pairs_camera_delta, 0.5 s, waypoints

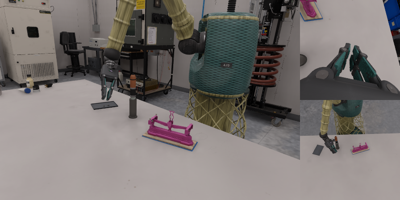R -206 -23 930, -4 93 -37, -91 -19 -37, 10. Camera 429, 3 -95 -32

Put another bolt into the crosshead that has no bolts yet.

position x=-44 y=+12 z=+180 rotation rx=+20.5 ry=-25.1 rz=-8.6
